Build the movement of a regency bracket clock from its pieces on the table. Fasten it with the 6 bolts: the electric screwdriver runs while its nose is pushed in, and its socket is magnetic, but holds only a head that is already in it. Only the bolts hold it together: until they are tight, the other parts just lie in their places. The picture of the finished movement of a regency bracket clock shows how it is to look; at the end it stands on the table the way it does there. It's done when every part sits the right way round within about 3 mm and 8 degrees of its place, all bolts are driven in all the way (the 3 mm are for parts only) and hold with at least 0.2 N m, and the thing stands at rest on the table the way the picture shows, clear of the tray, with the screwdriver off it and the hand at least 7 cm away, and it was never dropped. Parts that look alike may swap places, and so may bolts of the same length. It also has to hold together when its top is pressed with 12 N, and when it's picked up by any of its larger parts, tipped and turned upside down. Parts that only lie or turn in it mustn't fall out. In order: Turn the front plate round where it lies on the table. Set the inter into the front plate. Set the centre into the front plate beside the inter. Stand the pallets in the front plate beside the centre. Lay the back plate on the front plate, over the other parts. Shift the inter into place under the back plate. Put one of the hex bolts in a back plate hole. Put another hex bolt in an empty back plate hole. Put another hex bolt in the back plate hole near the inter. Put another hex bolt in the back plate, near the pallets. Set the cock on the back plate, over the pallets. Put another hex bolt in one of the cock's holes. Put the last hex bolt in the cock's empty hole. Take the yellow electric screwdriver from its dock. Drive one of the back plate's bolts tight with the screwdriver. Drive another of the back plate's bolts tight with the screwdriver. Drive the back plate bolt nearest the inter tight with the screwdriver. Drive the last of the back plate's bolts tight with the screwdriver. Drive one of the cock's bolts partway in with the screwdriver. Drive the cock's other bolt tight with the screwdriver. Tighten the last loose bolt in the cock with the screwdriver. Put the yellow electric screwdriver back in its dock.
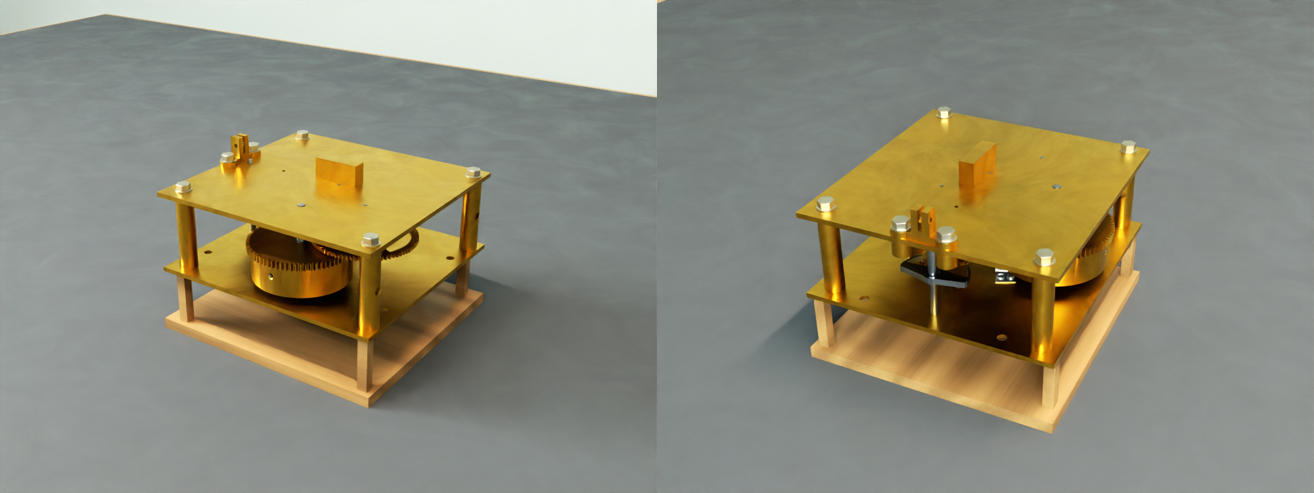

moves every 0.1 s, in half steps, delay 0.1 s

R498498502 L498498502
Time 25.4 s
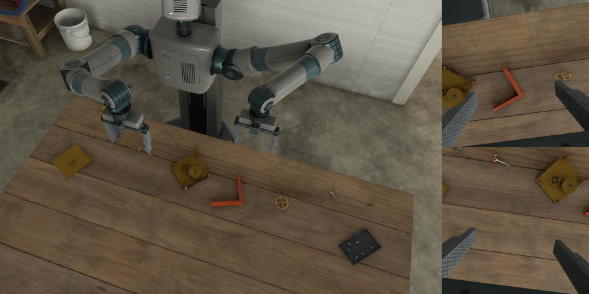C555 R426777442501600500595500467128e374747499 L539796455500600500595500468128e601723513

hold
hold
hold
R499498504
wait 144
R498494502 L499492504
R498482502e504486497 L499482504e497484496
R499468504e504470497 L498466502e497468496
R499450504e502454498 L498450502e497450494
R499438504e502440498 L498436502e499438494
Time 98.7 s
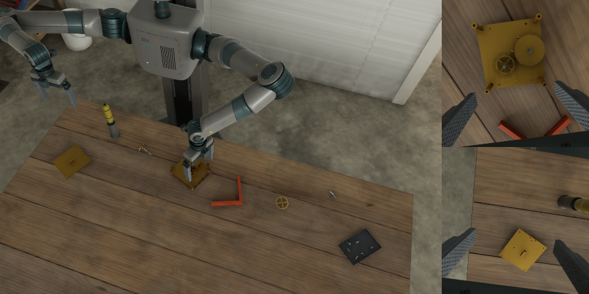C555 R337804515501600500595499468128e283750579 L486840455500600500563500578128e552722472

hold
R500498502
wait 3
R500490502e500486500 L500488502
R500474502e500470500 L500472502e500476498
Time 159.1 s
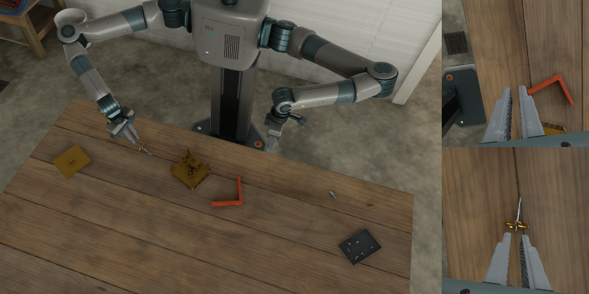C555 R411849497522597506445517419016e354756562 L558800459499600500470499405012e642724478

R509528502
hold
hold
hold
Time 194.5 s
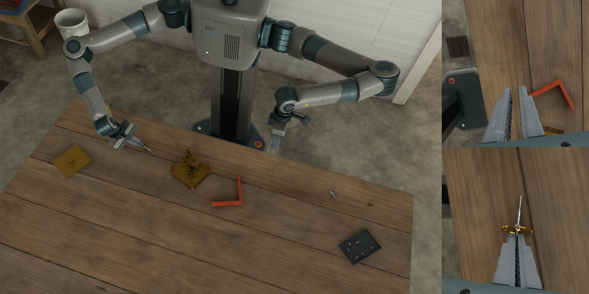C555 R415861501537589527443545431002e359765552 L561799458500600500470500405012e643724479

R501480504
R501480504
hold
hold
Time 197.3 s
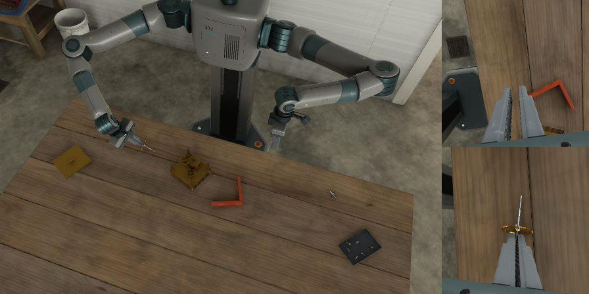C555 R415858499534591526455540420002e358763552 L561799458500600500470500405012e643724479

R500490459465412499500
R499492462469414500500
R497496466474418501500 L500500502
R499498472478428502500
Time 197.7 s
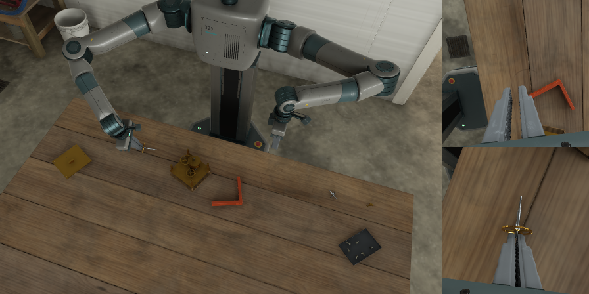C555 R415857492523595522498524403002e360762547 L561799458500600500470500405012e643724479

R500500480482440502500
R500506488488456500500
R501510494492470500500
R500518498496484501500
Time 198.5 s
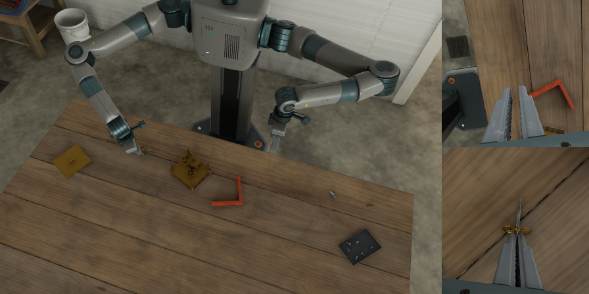C555 R415861489514597519534514407002e363763542 L561799458500600500470500405012e643724479

hold
hold
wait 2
R500498502500500500516
hold
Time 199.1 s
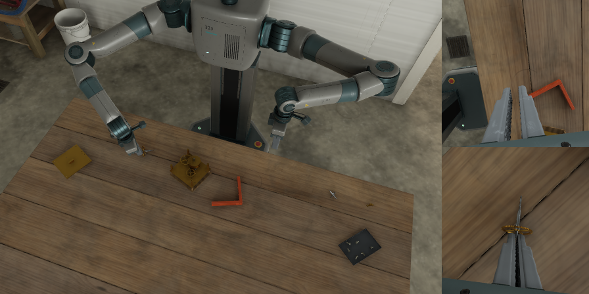C555 R415861489514597519534514407002e363764542 L561799458500600500470500405012e643724479

hold
hold
hold
R498492500
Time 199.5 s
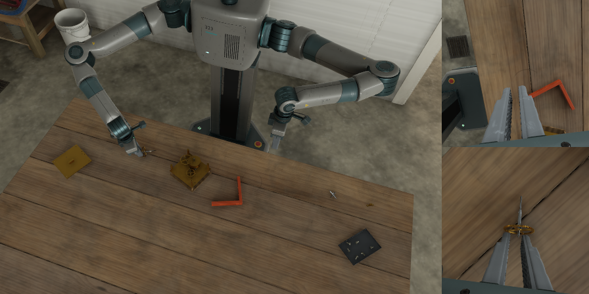C555 R415861489514597519534514407018e363764542 L561799458500600500470500405012e643724479

R498482498
R497470496
R497460494e497476494
R497458494
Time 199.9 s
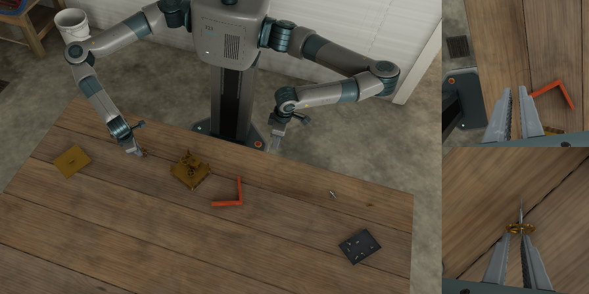C555 R415859488514597519534514407018e363763542 L561799458500600500470500405012e643724479

R497462496
R498472498
hold
hold
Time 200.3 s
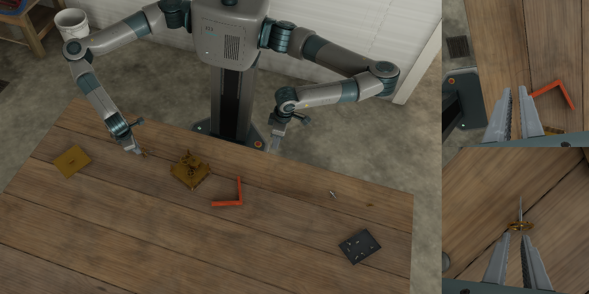C555 R415853487514597519534513407018e362759542 L561799458500600500470500405012e643725479

hold
hold
hold
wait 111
B500498500
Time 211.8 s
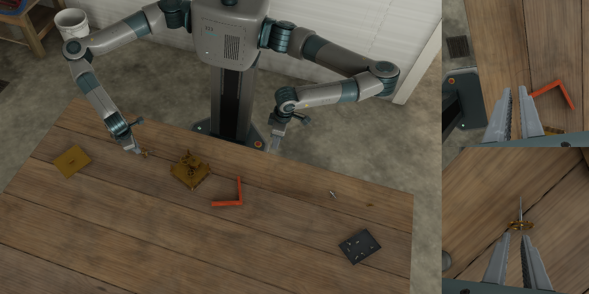C555 R414852487514597519534514407018e362759542 L561799458500600500470500405012e643725479

B500488498
B500474496
B499464494
R489502506 B499467495
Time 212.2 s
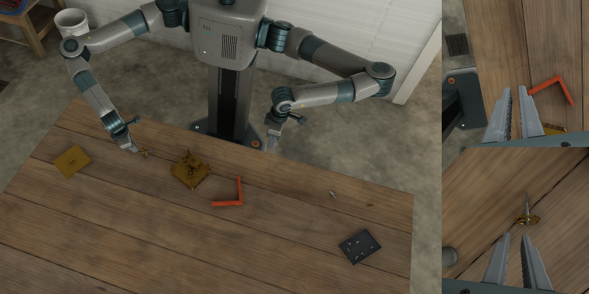C555 R409852490513597519533514407018e357759545 L555800459500600500469500405012e638725479

R495500505500500498500 B500480497
hold
hold
hold
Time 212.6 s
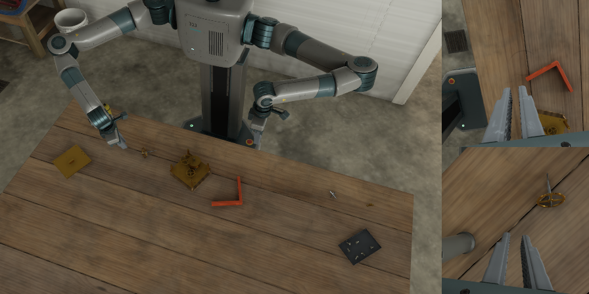C555 R399853494515597519533513406018e348759549 L544799462501600499468500405012e628724481

hold
hold
hold
hold
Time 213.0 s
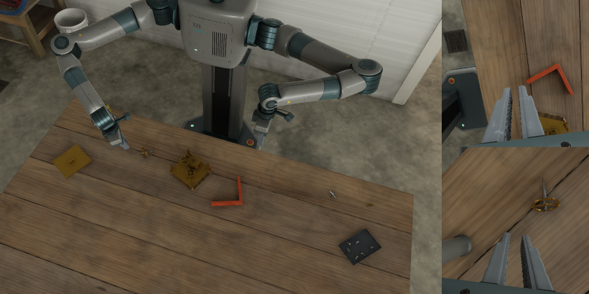C555 R400852493515597519533514406018e349759549 L546799462500600500468500405012e629725481

hold
hold
hold
hold
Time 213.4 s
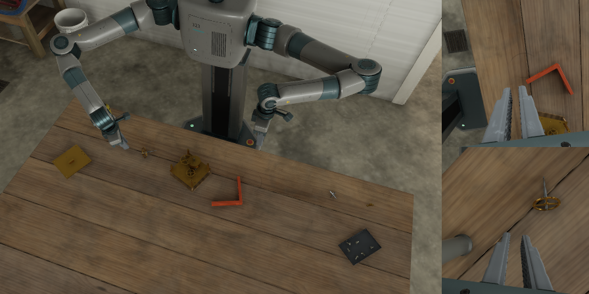C555 R400852493515597519533514406018e348759549 L546799462500600500468500405012e629724481

hold
hold
hold
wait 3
R502498500500498498503
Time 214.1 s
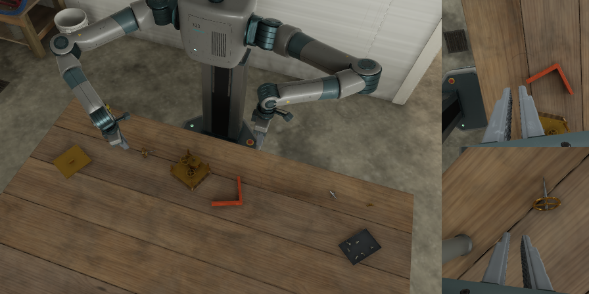C555 R400852493515597519533514406018e348759549 L546799462500600500468500405012e629725481

R507496495497492486500
R516494487492484471495
R526494477486472452500
R533492469479464437500
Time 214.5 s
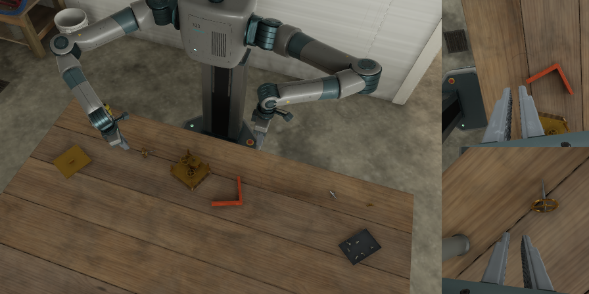C555 R401852492519596519537511408016e348760550 L546799462500600500468500405012e629725481

R536492466475462434500
R533492469473466436500
R528494476475472448500
R524498485480478459500
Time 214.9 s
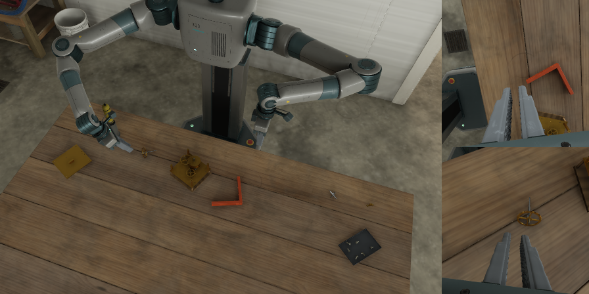C555 R406851487548587515553485417016e348766554 L546799462500600500468500405012e629725481

R529512492484486472500
R535528499
R536538505
R534536508
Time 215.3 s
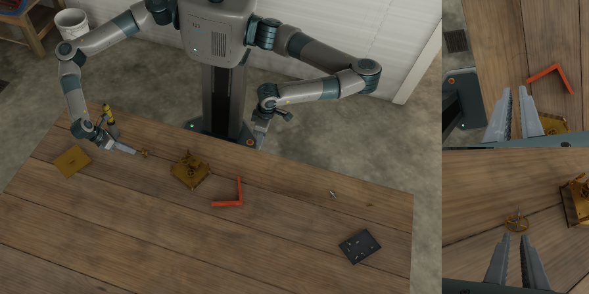C555 R410853485562578513557467425016e349773555 L546799462500600500468500405012e629725481

R524524508
R513512506
hold
hold
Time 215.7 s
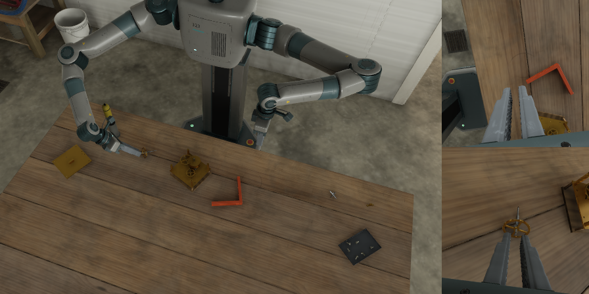C555 R415857486562577512557466425016e350776555 L546799462500600500468500405012e629725481

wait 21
R500500502
R505506503500498498500
R509512502
R513516504e508506488
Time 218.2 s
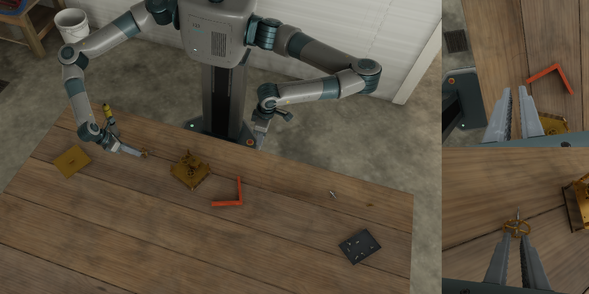C555 R415858486563577512557466425016e350776555 L546799462500600500468500405012e629725481

R513516504
R511516504
R509514504
R507510503
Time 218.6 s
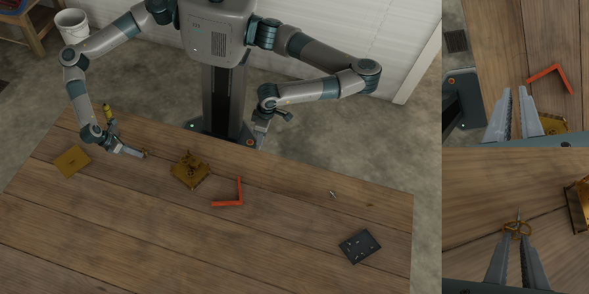C555 R417861486563577513557466425016e351777553 L546799462500600500468500405012e629724481

hold
hold
R500498502500498500484
R500498502
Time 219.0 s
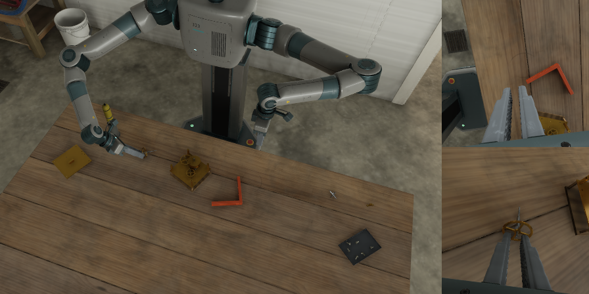C555 R418862486563577513557466425016e351778553 L546799462500600500468500405012e629724481

hold
hold
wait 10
R500488502
R500468500
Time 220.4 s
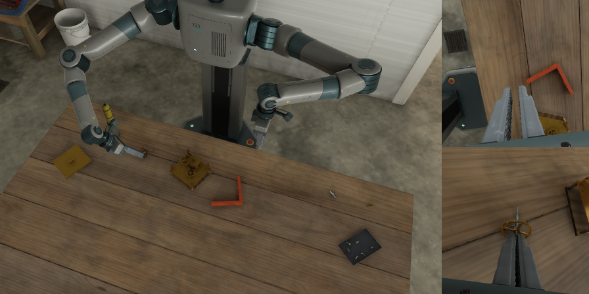C555 R418862486563577513558466426003e352778553 L546799462500600500468500405012e629724481

R500442500
R503422504
R501416506
R501426506
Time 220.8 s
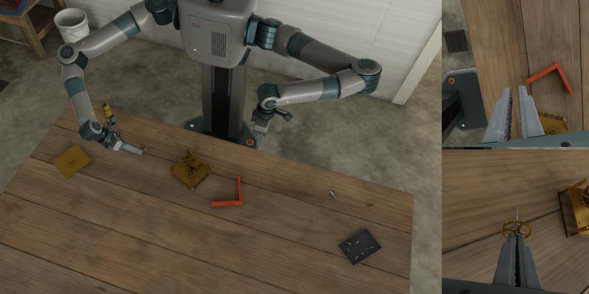C555 R418853486563577513558466426003e350775554 L546799462500600500468500405012e629724481

R500444502
hold
R500484502
hold
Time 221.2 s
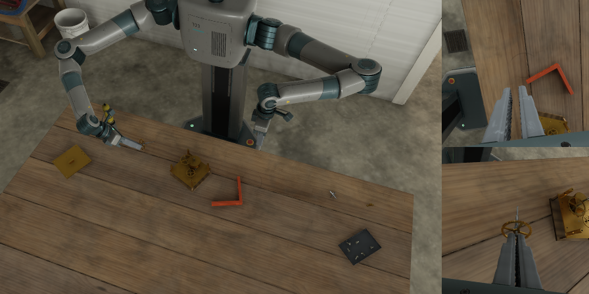C555 R418845486563577513558466426003e348770555 L546799462500600500468500405012e629724481

R500496502
hold
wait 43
R504496501498502502500
R516486497496504511500
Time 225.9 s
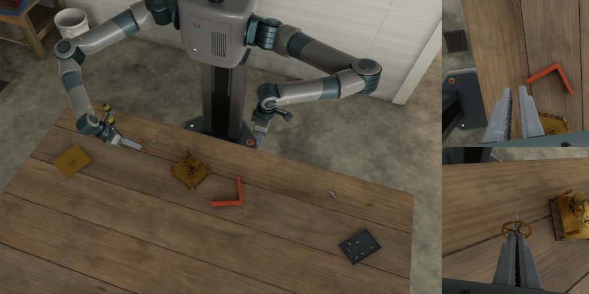C555 R418845486563577513558466426003e348770555 L546799462500600500468500405012e629724481

R533472490494506522500
R555456479490508534500e508446456
R573442469488510543500
R585432465485512550500
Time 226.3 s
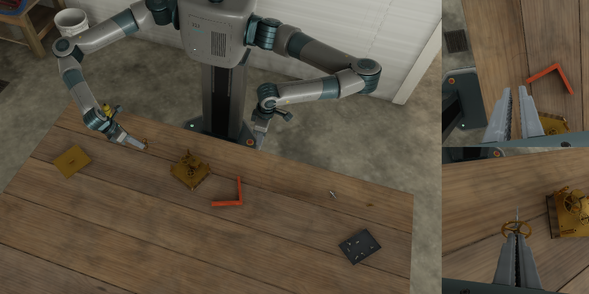C555 R423841484553584509559471425003e348766553 L546799462500600500468500405012e629724481

R591428464483512550500
R593428467483512550500
R595428467481514549500
R597432465481514551500
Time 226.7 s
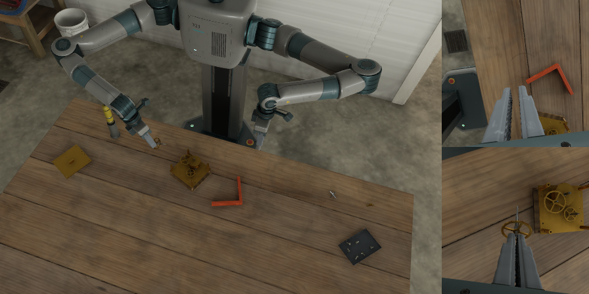C555 R438830478528596498561481423003e354754538 L546799462500600500468500405012e629725481

R599434462479516551500
R601438462478516553500
R598444460474518556500
R594462459471518561500e707430372
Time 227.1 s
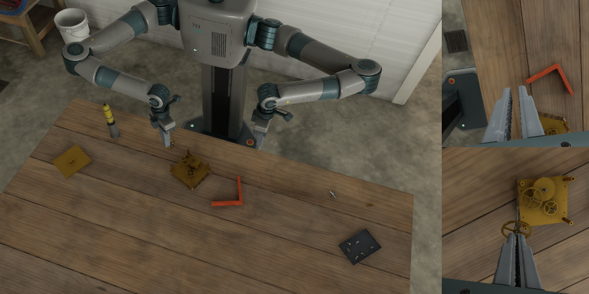C555 R453820472499599486559489420003e373742516 L546799462500600500468500405012e629725481

R586482461469518561500
R571502466470516555500
R554516475474512546500
R536528485480508532500
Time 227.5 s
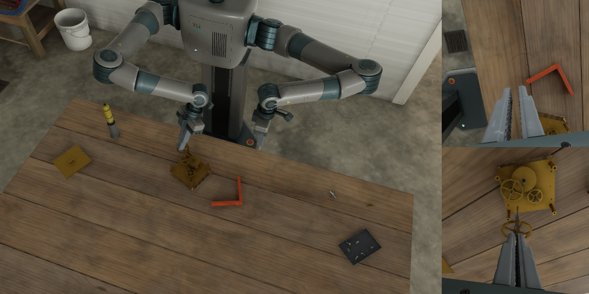C555 R467817466466590473553495415003e406732497 L546799462500600500468500405012e629725481

R525536493488504521500
R516538499
R510534500
R505522503498500500500
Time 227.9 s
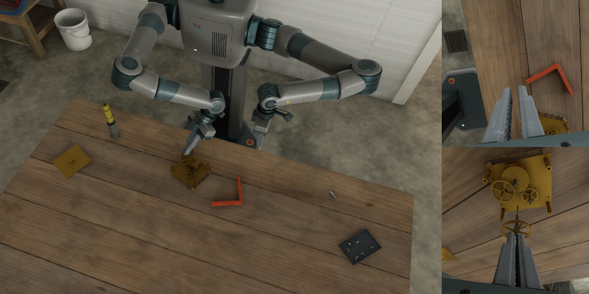C555 R471823464455583469551496414003e422736492 L546799462500600500468500405012e628724481

hold
hold
hold
hold
hold
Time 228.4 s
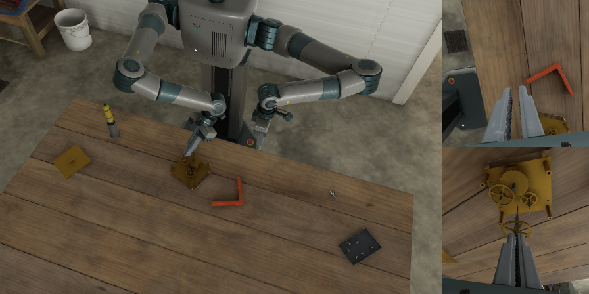C555 R472825464455583468551495414003e424738492 L546799462500600500468500405012e628725481

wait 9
R498500502
R498512500
R496528501500500502500
R496544501
R498554502
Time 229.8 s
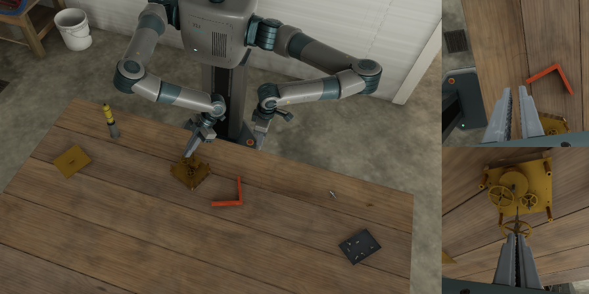C555 R472828464454583468551495414003e424739492 L546799462500600500468500405012e628725481

R498552502
R498544502
R498528502
hold
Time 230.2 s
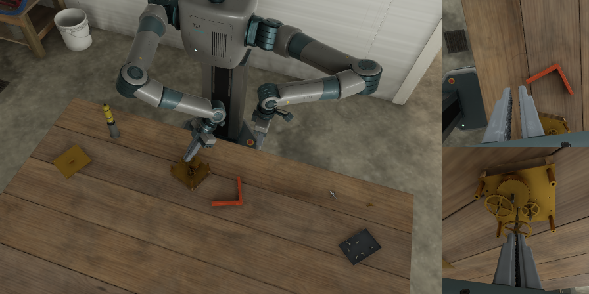C555 R471836464454583469551496414003e426744491 L546799462500600500468500405012e628725481

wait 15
R498500502
R498502502500500498500
hold
R500504502
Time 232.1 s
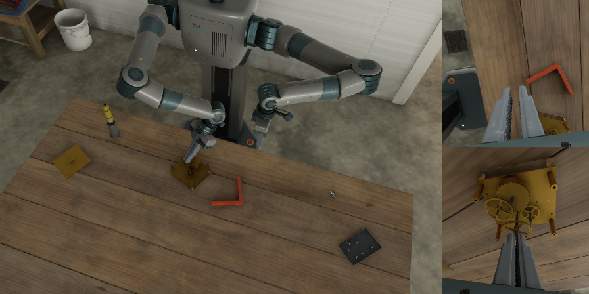C555 R471838464454583468551496414003e426746491 L546799462500600500468500405012e628725481

R500504502
R500504502
hold
R498502502
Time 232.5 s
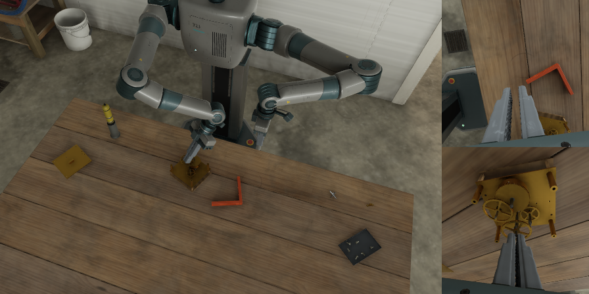C555 R471838463455583468551495414003e425747491 L546799462500600500468500405012e628725481

R498500502
hold
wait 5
R499502504
R497510507498502500500
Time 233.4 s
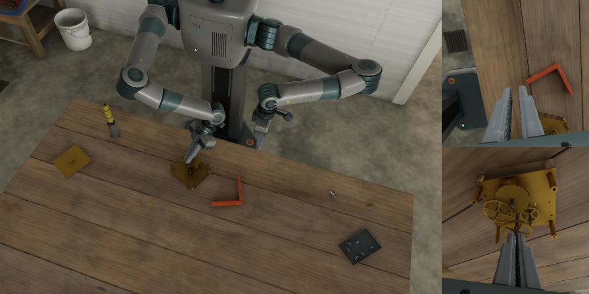C555 R471839463455583468551495414003e425747491 L546799462500600500468500405012e628725481

R498516509496502499500
R498520509494502499500
R499520506494502499500
R499520504496504499500
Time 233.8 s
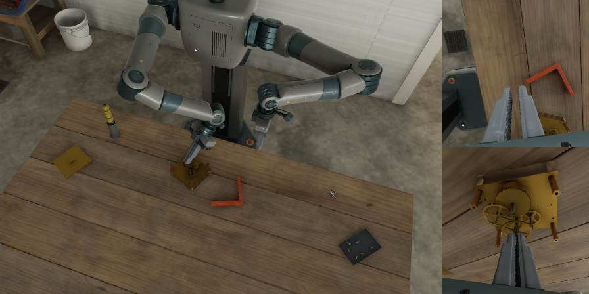C555 R471841464455583467550493414003e426748491 L546799462500600500468500405012e628725481

R499514504
R498508502
hold
hold
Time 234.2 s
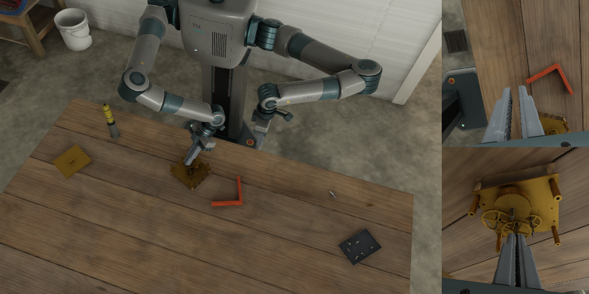C555 R471844464454583467549492413003e426751491 L546799462500600500468500405012e628725481

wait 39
R498500502
R498502502500502502500
R498506502
R500508500502502502500
hold
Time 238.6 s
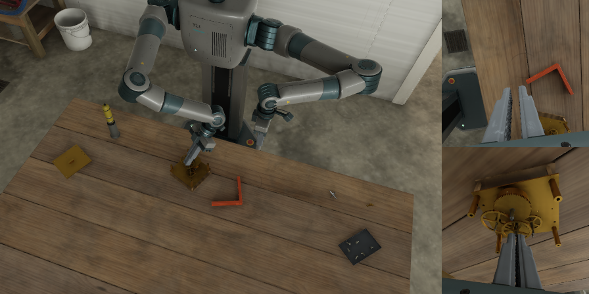C555 R471845464454582467548493413003e427751491 L546799462500600500468500405012e628725481

R498504500502502502500
R498502500502498502500
R500500500502494502500
R500500500502488502500
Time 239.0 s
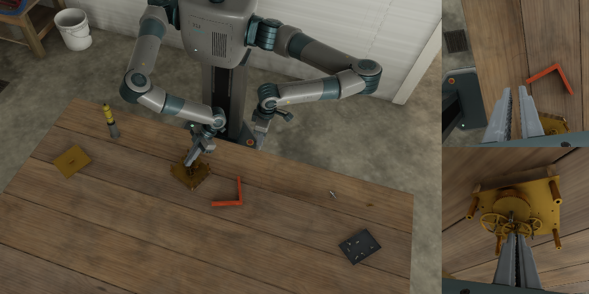C555 R471846464453583469548494412003e427752491 L546799462500600500468500405012e628725481

R498498500502486502500
R498498500504488499500
hold
R498496502504502501500
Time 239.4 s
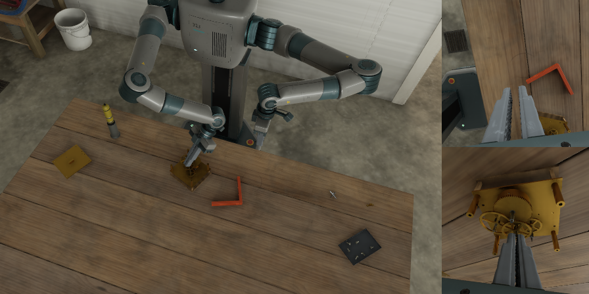C555 R471846464455583467554496416003e427751491 L546799462500600500468500405012e628725481

R498496502502510502500
R501496504500512502500
hold
hold
